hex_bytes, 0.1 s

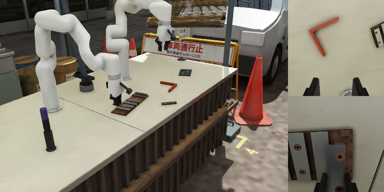R -179 682 1460, 3 100 5, -50 6 -86, 21. L 115 460 1823, -7 100 0, -79 -6 -60, 46. Camera 757, -1 41 91, 100 3 0

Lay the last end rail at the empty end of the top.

80382A85D7E78017D1FEE7EF7DA7F78288197F97D1
